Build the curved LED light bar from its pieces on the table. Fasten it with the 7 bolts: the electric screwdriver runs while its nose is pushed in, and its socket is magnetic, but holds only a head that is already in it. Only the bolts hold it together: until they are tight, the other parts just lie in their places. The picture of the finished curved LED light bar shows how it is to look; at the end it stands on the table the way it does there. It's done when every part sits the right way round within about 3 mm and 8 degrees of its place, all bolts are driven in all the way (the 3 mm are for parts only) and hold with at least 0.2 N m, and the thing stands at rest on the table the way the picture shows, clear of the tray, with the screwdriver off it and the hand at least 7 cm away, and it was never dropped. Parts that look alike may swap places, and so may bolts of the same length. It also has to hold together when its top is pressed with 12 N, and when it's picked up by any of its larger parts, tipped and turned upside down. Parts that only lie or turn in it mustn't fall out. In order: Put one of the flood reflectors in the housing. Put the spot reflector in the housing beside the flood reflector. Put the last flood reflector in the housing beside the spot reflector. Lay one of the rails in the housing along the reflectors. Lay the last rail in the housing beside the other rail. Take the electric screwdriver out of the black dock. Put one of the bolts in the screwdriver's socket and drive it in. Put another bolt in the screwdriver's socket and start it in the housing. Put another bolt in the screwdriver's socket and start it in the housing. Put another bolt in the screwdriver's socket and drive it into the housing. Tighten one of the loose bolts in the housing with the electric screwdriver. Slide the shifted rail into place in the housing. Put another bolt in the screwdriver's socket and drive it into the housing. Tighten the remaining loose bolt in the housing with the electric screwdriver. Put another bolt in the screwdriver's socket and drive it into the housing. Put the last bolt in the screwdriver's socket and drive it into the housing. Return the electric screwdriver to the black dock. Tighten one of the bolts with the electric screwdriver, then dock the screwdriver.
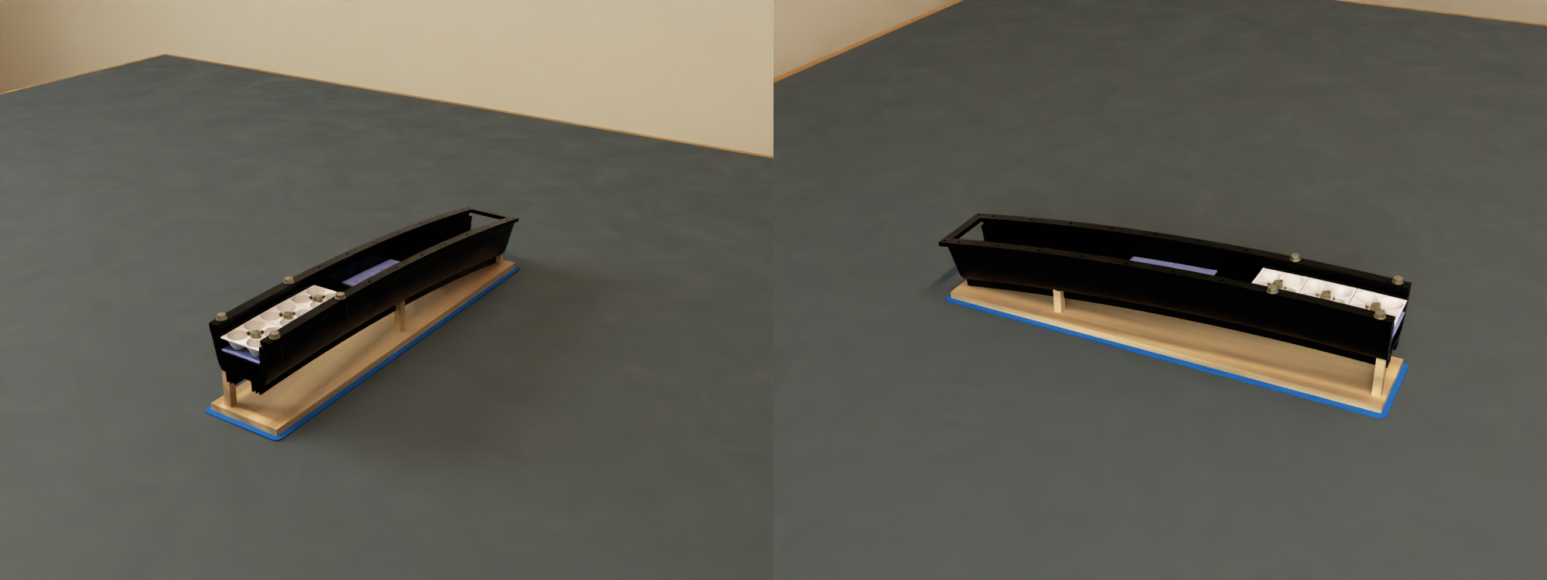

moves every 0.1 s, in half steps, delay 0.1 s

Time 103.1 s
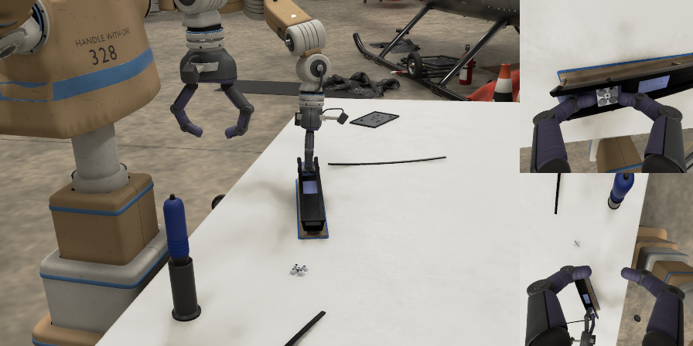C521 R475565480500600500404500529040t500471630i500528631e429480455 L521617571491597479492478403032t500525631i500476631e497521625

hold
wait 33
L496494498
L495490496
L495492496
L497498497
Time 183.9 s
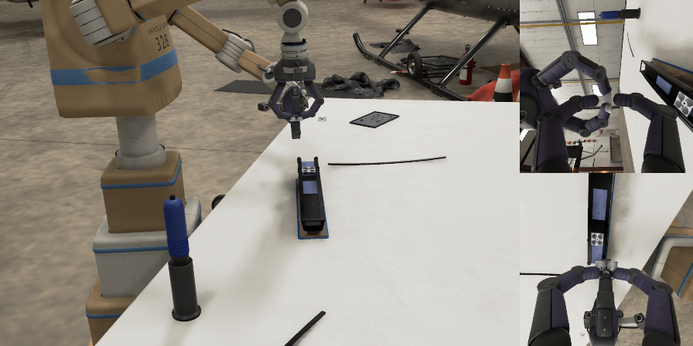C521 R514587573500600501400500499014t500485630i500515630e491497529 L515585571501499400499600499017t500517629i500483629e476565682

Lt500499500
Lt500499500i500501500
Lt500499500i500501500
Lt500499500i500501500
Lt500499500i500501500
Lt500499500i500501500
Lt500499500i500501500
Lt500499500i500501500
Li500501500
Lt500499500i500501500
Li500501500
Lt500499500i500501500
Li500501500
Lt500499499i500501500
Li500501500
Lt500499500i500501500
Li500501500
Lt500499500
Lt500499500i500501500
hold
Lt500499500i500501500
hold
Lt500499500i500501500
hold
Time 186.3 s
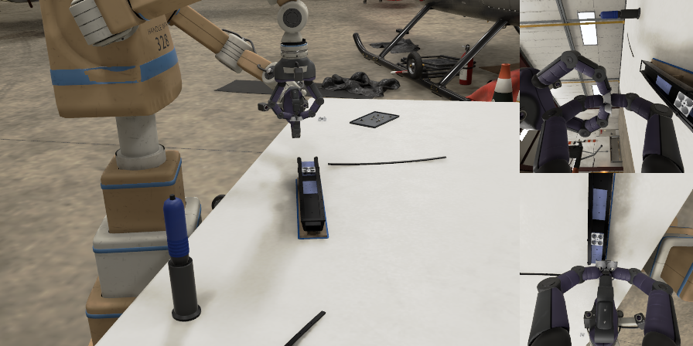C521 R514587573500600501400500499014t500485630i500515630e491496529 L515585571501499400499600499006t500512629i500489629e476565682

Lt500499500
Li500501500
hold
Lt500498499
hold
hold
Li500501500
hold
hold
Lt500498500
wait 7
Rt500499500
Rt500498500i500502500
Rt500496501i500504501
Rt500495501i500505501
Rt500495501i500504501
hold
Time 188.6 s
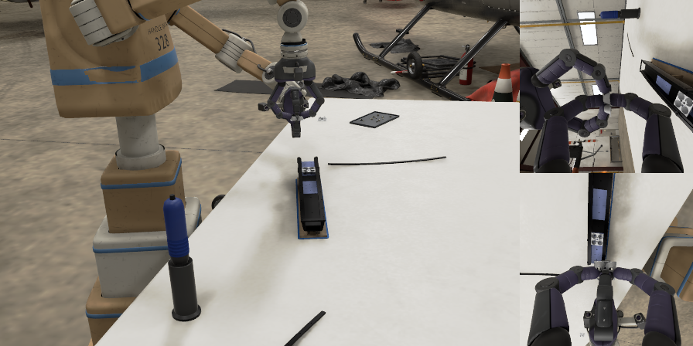C521 R514587573500600501400500499019t500482629i500518630e491496529 L515585571501499400499600499004t500511630i500490629e476565682

Rt500496501i500501500
hold
Rt500491501i500505500
Rt500490502
Lt500498499
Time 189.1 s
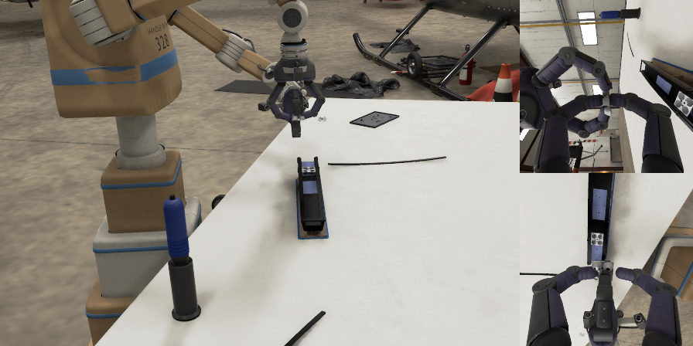C521 R514587573500600501400500499027t500478630i500521631e491496529 L515585571501499400499600499004t500511630i500489629e476565682

Rt500495501
Rt500498500 Li500502500
Rt500499500
Rt500497500i500503500
Lt500498499
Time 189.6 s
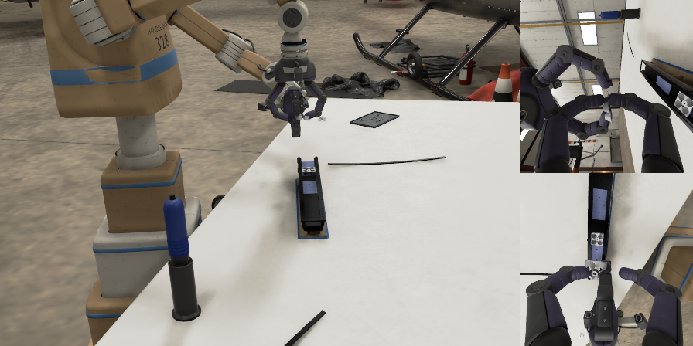C521 R514587573500600501400500499038t500470630i500525631e491496529 L515585571501499400499600499004t500510630i500490630e476565682

hold
Rt500499500 Li500502499
hold
Rt500501500
Rt500502500
hold
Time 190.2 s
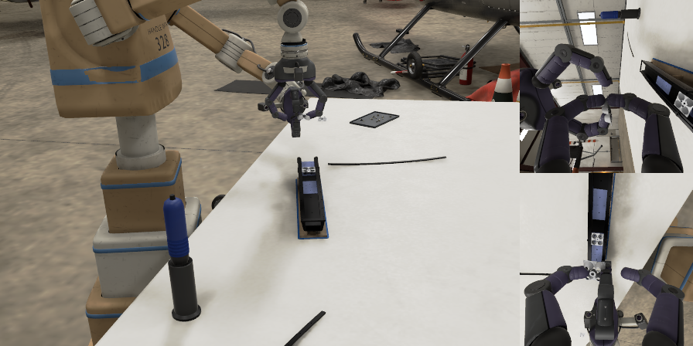C521 R514587573500600501400500499043t500468630i500528631e491496529 L515585571501499400499600499001t500509629i500491630e476565682

Rt500503500
hold
Rt500503500
Rt500503500
Rt500504500
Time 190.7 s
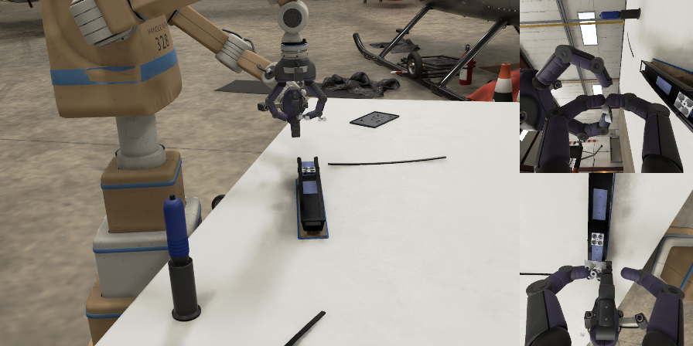C521 R514587573500600501400500499041t500470631i500528631e491497529 L515585570501499400499600499001t500509629i500491630e476565682

Rt500504499
hold
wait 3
R495496496t500504498
R495494487498500499500
R496490470
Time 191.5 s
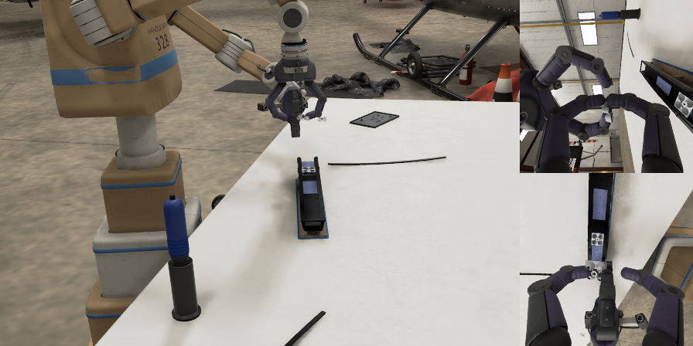C521 R514587573500600501400500499040t500471631i500528631e491496528 L514585570501499400499600499002t500509629i500490630e476566682

R496482450 Li500503499
R498472437
R498460436
R499448440t500500499 Lt500502501i500499501
R497498501t500499500
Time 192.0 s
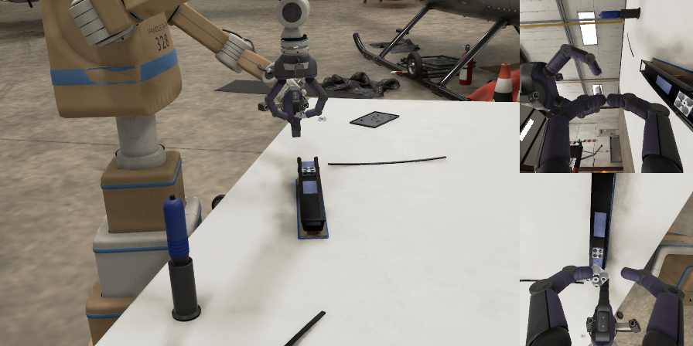C521 R514582561501600500400501499037t500474629i500528631e488493518 L515585570501499400499600499000t500508629i500492630e476565682

Rt500498501
Rt500498501
hold
Rt500499500
Rt500499500
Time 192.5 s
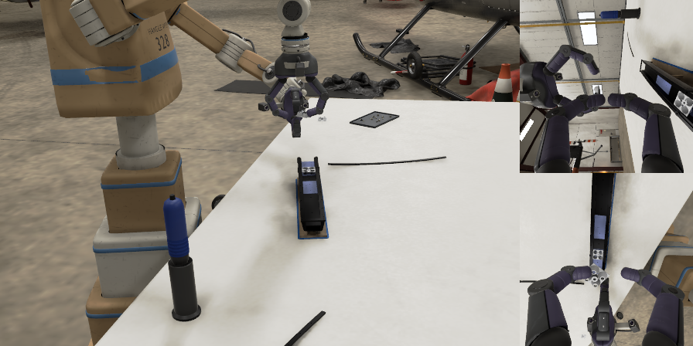C521 R514582561500600500400500499039t500472630i500528631e488493518 L515585571501499400499600499003t500510630i500491631e476565682

hold
hold
hold
Rt500499501
hold
hold
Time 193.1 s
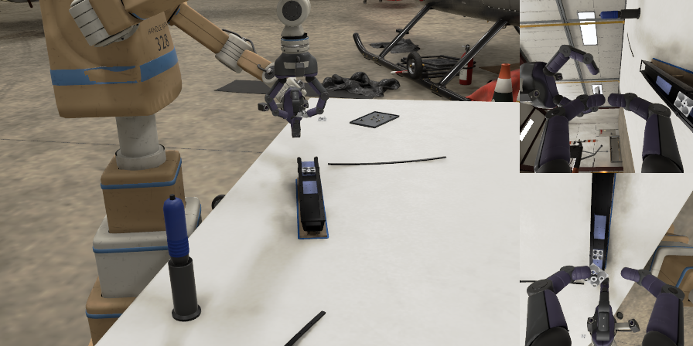C521 R514582561500600500400500499040t500471630i500528631e488493518 L515585570501499400499600499003t500510630i500491631e476565682

hold
hold
Rt500501500
hold
hold
hold
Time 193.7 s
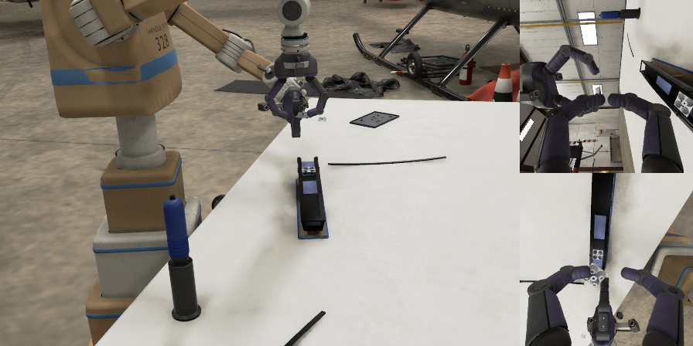C521 R514582561500600500400500499040t500471631i500528631e488493518 L515585570501499400499600499003t500510630i500491631e476565682

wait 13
Rt500500499
hold
hold
hold
hold
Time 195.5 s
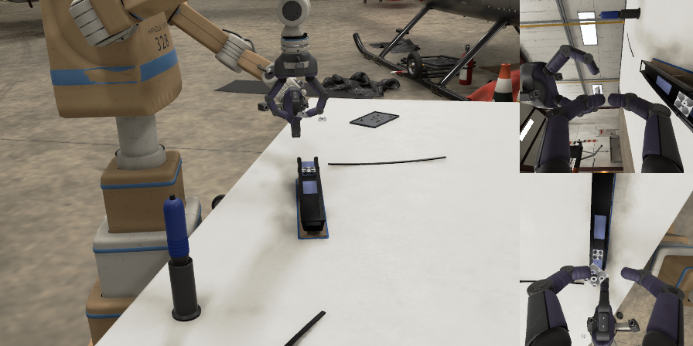C521 R514582561500600500400500499040t500471630i500528631e488493518 L515585570501499400499600499003t500510630i500491631e476565682

hold
hold
hold
Rt500500501
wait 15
Rt500500499
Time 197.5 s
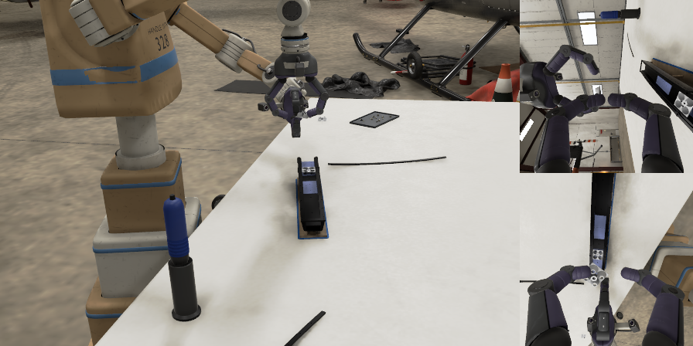C521 R514582561500600500400500499040t500471631i500528631e488493518 L515585570501499400499600499003t500510630i500491631e476565682

hold
hold
hold
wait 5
Rt500500501
hold
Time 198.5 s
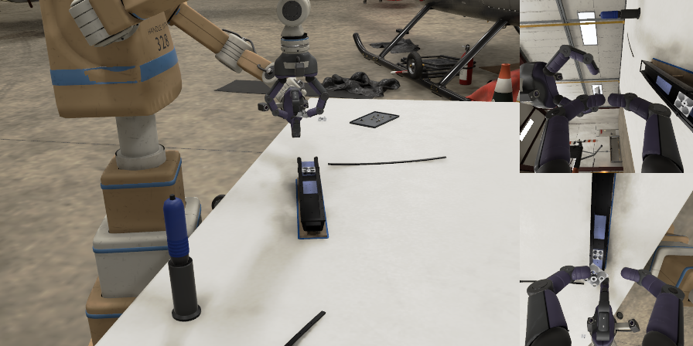C521 R514582561500600500400500499040t500471630i500528631e488493518 L515585570501499400499600499003t500510630i500491631e476565682

hold
hold
hold
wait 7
Rt500501499
hold
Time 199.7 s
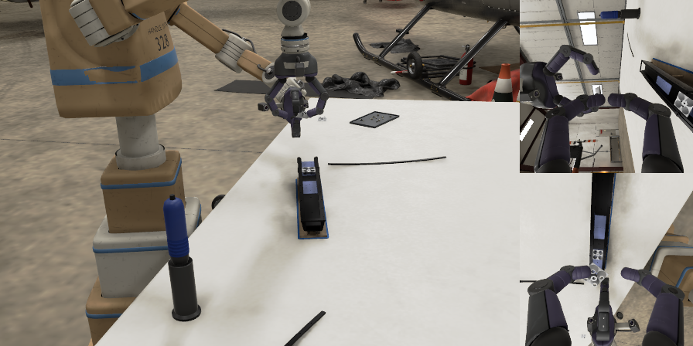C521 R514582561500600500400500499040t500471631i500528631e488493518 L515585570501499400499600499003t500510630i500491631e476565682

hold
hold
hold
Rt500499500
hold
hold
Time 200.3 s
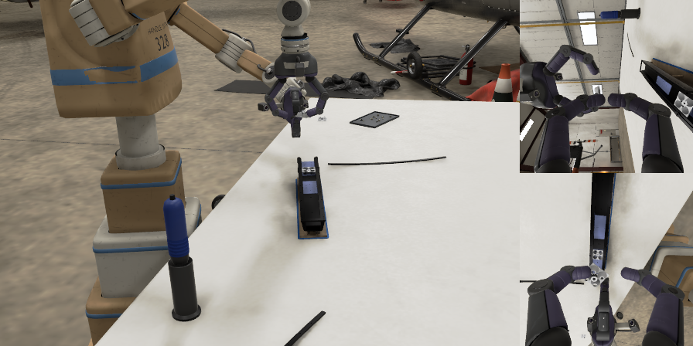C521 R514582561500600500400500499040t500472630i500528631e488493518 L515585570501499400499600499003t500510630i500491631e476565682

hold
hold
Rt500500501
hold
hold
hold
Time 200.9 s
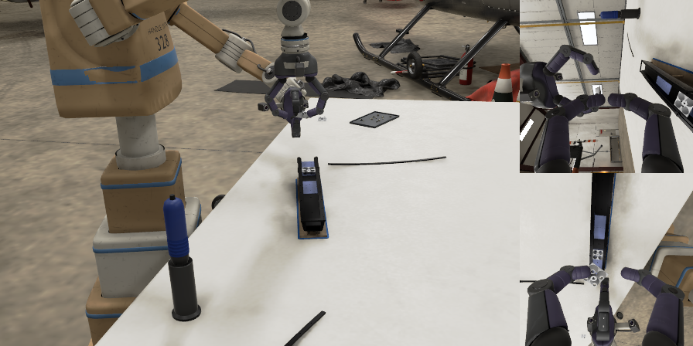C521 R514582561500600500400500499040t500471631i500528631e488493518 L515585570501499400499600499003t500510630i500491631e476565682

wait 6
Rt500501499
hold
hold
hold
hold
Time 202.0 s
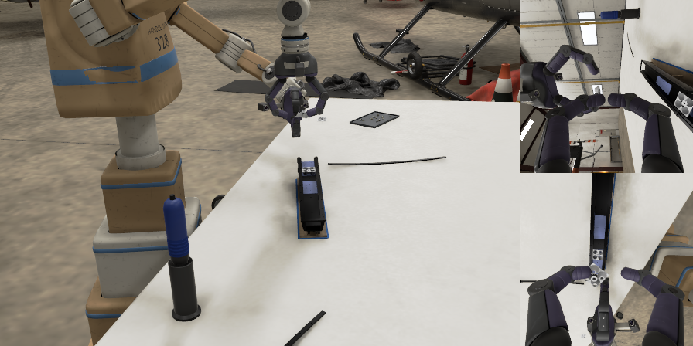C521 R514582561500600500400500499039t500472630i500528631e488493518 L515585570501499400499600499003t500510630i500491631e476565682

hold
hold
hold
Rt500499500
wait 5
Rt500500501
hold
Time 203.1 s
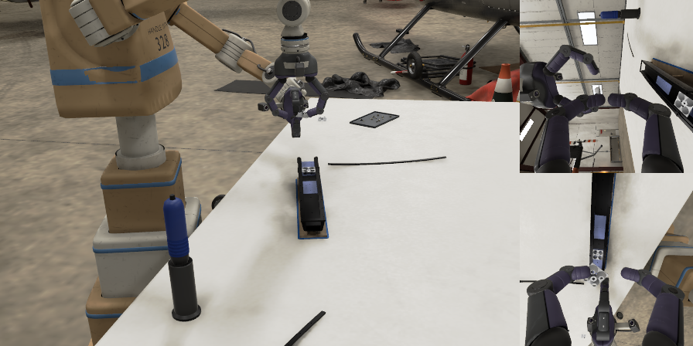C521 R514582561500600500400500499040t500471630i500528631e488493518 L515585570501499400499600499003t500510630i500491631e476565682

hold
Rt500501500
hold
hold
hold
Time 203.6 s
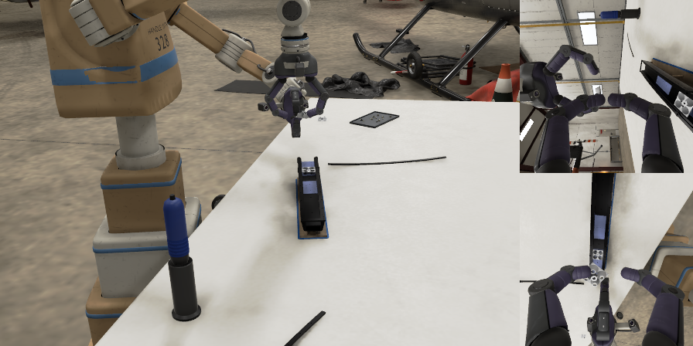C521 R514582561500600500400500499040t500472631i500528631e488493518 L515585570501499400499600499003t500510630i500491631e476565682

hold
hold
hold
hold
Rt500500499
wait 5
Rt500499500
hold
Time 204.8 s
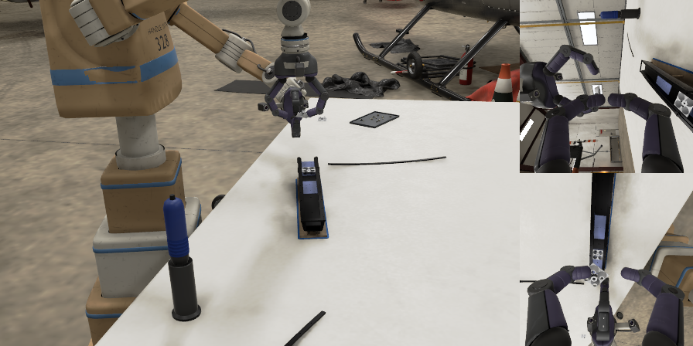C521 R514582561500600500400500499040t500472630i500528631e488493518 L515585570501499400499600499003t500510630i500491631e476565682

hold
hold
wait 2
Rt500501501
hold
hold
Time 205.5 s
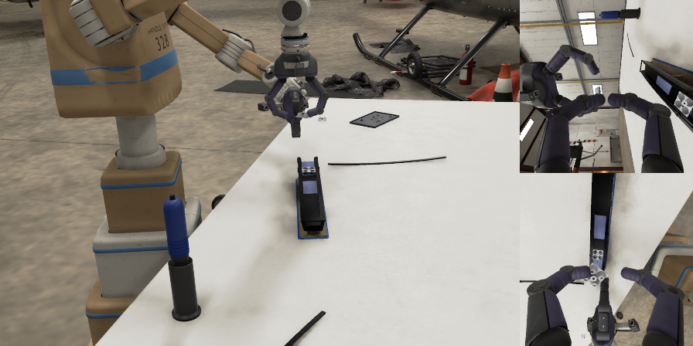C521 R514582561500600500400500499040t500471630i500528631e488493518 L515585570501499400499600499003t500510630i500491631e476565682

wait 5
Rt500500499
hold
hold
Rt500499500
hold
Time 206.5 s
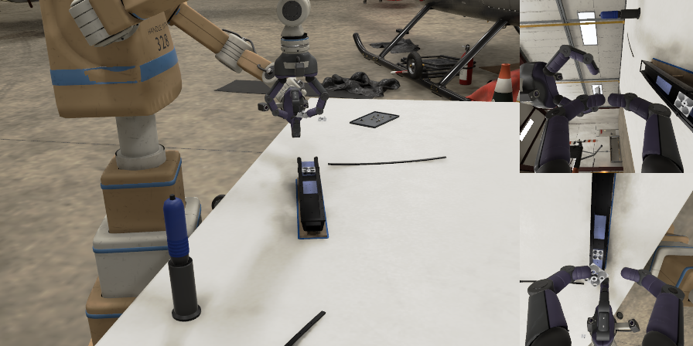C521 R514582561500600500400500499040t500472630i500528631e488493518 L515585570501499400499600499003t500510630i500491631e476565682

hold
hold
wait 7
Rt500501500
hold
hold
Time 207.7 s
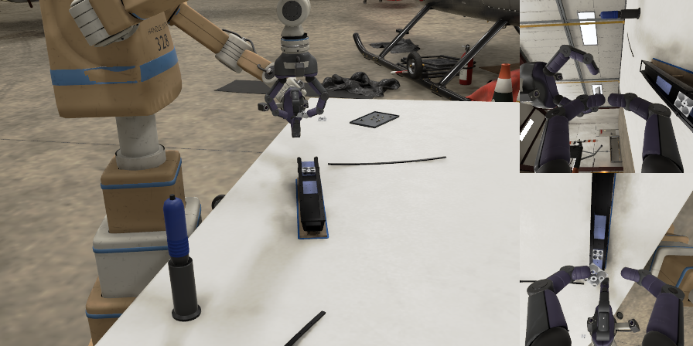C521 R514582561500600500400500499040t500471630i500528631e488493518 L515585570501499400499600499003t500510630i500491631e476565682

hold
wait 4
Rt500499501
hold
hold
hold
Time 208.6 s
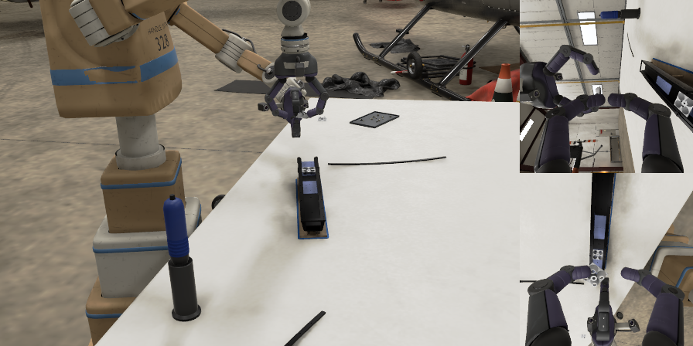C521 R514582561500600500400500499040t500471631i500528631e488493518 L515585570501499400499600499003t500510630i500491631e476565682

hold
hold
Rt500500499
hold
hold
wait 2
